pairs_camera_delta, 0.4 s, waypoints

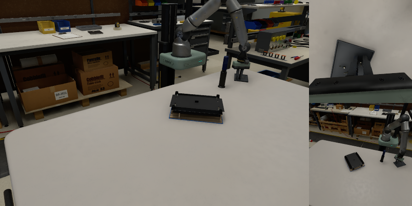R 613 -184 1595, -1 89 46, -100 2 -7, 12. Base. Camera 576, 1 -89 -46

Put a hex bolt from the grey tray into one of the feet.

position x=+0 y=-1 z=+1 | base forward=+0 left=+0 turn_left=+0.0
